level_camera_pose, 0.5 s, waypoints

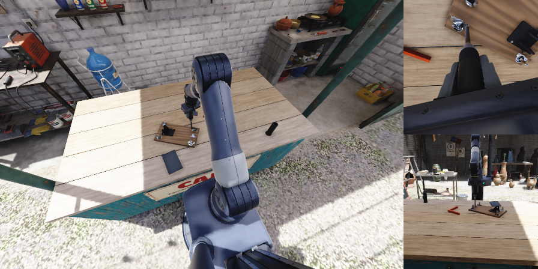R -76 662 615, -12 98 16, -82 0 -57, 32. Base. Camera 1604, 0 82 57, 100 0 0
R481666404488598516418500443032 B500500500

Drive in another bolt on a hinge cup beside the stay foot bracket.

R481667404488598517418500443000
